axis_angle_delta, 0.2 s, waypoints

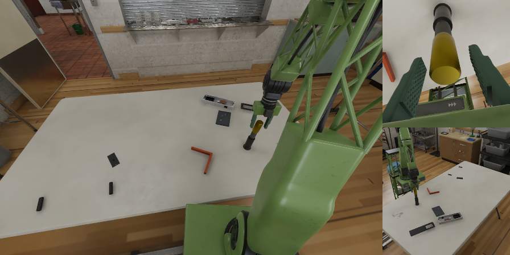R 534 -134 194, -14 1 -99, -2 -100 -1, 60. Base. Head 2 48. Camera 18 197 747, 67 2 -74, 3 -100 0

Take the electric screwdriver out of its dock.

position: 0.0 0.0 -2.3; rotation: 0.27 -0.96 0.12 0.2
base: 0.0 0.0 0.0
